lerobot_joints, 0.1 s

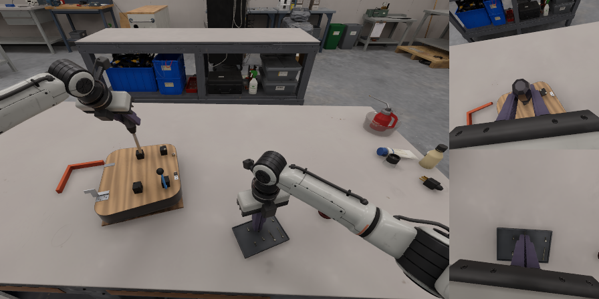R joints 50 20 -65 86 52 -95 38, 466 -89 16, 0 0 -100, 31 -95 0, 2. L joints 81 45 -76 73 64 -62 29, 713 335 231, 61 0 -79, 0 -100 -1, 31. Torso joints 378. Base. Camera 154 2 596, 76 2 -65, 3 -100 0
{"right_j1.pos": 50.3, "right_j2.pos": 19.6, "right_j3.pos": -64.7, "right_j4.pos": 85.9, "right_j5.pos": 52.0, "right_j6.pos": -95.3, "right_j7.pos": 37.7, "right_grip.pos": 1, "left_j1.pos": 80.7, "left_j2.pos": 45.5, "left_j3.pos": -75.5, "left_j4.pos": 72.7, "left_j5.pos": 63.9, "left_j6.pos": -62.1, "left_j7.pos": 29.4, "left_grip.pos": 24, "t1.pos": 378.2, "forward.pos": 0.0, "left.pos": 0.0, "turn_left.pos": 0.0}

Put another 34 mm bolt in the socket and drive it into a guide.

{"right_j1.pos": 50.3, "right_j2.pos": 19.5, "right_j3.pos": -64.7, "right_j4.pos": 85.7, "right_j5.pos": 52.0, "right_j6.pos": -95.3, "right_j7.pos": 37.7, "right_grip.pos": 0, "left_j1.pos": 80.4, "left_j2.pos": 45.4, "left_j3.pos": -75.6, "left_j4.pos": 72.4, "left_j5.pos": 64.2, "left_j6.pos": -61.8, "left_j7.pos": 29.2, "left_grip.pos": 17, "t1.pos": 378.0, "forward.pos": 0.0, "left.pos": 0.0, "turn_left.pos": 0.0}
